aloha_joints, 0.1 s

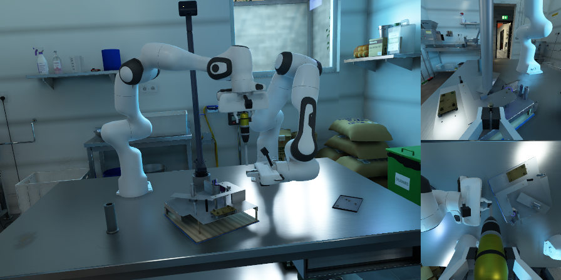R joints 28 16 32 91 -9 75 61, 421 167 396, 2 1 -100, 0 -100 -1, 34. L joints -47 26 41 147 73 77 17, 421 178 167, -8 -100 1, -100 8 0, 3. Camera 1630 -83 572, -98 9 -20, 10 99 -6
[-0.812, 0.456, 0.717, 2.563, 1.274, 1.349, 0.290, 0.03, 0.493, 0.275, 0.553, 1.590, -0.165, 1.305, 1.072, 0.43]

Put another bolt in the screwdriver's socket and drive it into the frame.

[-0.812, 0.456, 0.717, 2.563, 1.274, 1.349, 0.290, 0.07, 0.494, 0.274, 0.553, 1.589, -0.165, 1.306, 1.073, 0.31]
